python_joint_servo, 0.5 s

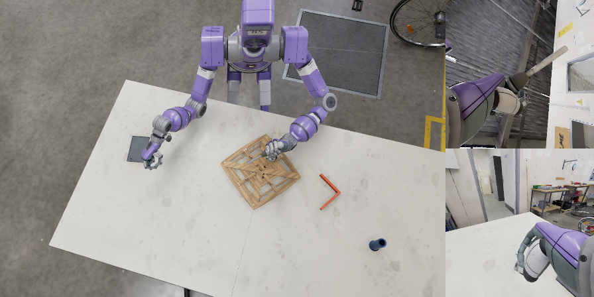R joints 61 16 28 101 1 -84 41, 594 -463 143, 50 20 -84, 45 -89 6, 0, tips 18 40 105, 19 53 107, 6 45 63, -11 43 56. L joints 70 37 -54 97 -122 -42 106, 621 77 301, 92 -5 39, 33 66 -68, 0, tips 35 -64 102, 20 -39 67, 5 -38 66, -10 -35 60. Torso joints 357. Base. Camera 1170 -88 1689, -40 -4 -92, -1 100 -3
right.servo_j([1.069, 0.274, 0.494, 1.759, 0.021, -1.463, 0.714])
right.gripper.move(0.000)
right.move_thumb(0.018, 0.040, 0.105)
right.move_index(0.019, 0.053, 0.107)
right.move_middle(0.006, 0.045, 0.063)
right.move_ring(-0.011, 0.043, 0.056)
left.servo_j([1.216, 0.637, -0.938, 1.699, -2.124, -0.739, 1.845])
left.gripper.move(0.000)
left.move_thumb(0.035, -0.064, 0.102)
left.move_index(0.020, -0.039, 0.067)
left.move_middle(0.005, -0.038, 0.066)
left.move_ring(-0.010, -0.035, 0.060)
torso.move(0.357)
base.move(0.000, 0.000, 0.000)

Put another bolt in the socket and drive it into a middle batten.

right.servo_j([1.008, 0.256, 0.540, 1.805, 0.391, -1.465, 0.500])
right.move_thumb(0.018, 0.043, 0.104)
right.move_index(0.020, 0.050, 0.105)
right.move_ring(-0.011, 0.042, 0.056)
left.servo_j([1.029, 0.510, -0.734, 1.909, -1.810, -0.495, 1.357])
left.move_thumb(0.034, -0.064, 0.102)
left.move_index(0.020, -0.046, 0.057)
left.move_middle(0.006, -0.046, 0.059)
left.move_ring(-0.011, -0.043, 0.054)
